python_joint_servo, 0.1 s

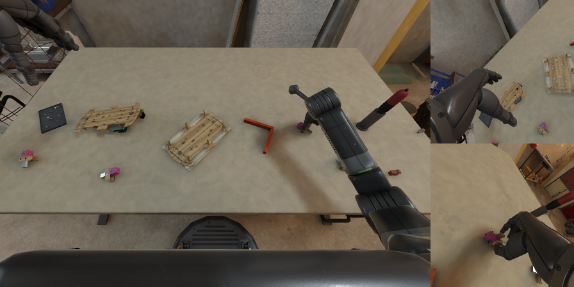R joints 31 36 -23 97 8 -96 68, 518 -376 43, 0 0 -100, 62 -78 0, 19, tips 15 23 124, 15 71 125, 6 43 75, -10 40 66, -21 39 60. L joints 85 70 -40 116 85 -98 31, 412 328 387, 0 0 -100, -98 17 0, 96, tips 15 12 123, 21 -106 124, 4 -106 125, -13 -107 122, -28 -104 102. Torso joints 272. Base. Head 0 55. Camera 91 1 587, 53 0 -85, 0 -100 0
right.servo_j([0.540, 0.631, -0.407, 1.693, 0.144, -1.672, 1.187])
right.gripper.move(0.019)
right.move_thumb(0.015, 0.023, 0.124)
right.move_index(0.015, 0.071, 0.125)
right.move_middle(0.006, 0.043, 0.075)
right.move_ring(-0.010, 0.040, 0.066)
right.move_little(-0.021, 0.039, 0.060)
left.servo_j([1.480, 1.230, -0.691, 2.023, 1.484, -1.718, 0.538])
left.gripper.move(0.096)
left.move_thumb(0.015, 0.012, 0.123)
left.move_index(0.021, -0.106, 0.124)
left.move_middle(0.004, -0.106, 0.125)
left.move_ring(-0.013, -0.107, 0.122)
left.move_little(-0.028, -0.104, 0.102)
torso.move(0.272)
base.move(0.000, 0.000, 0.000)
head.move(0.001, 0.959)

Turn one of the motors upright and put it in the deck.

right.gripper.move(0.013)
right.move_thumb(0.015, 0.028, 0.124)
right.move_index(0.015, 0.066, 0.125)
right.move_middle(0.006, 0.044, 0.075)
right.move_ring(-0.010, 0.040, 0.067)
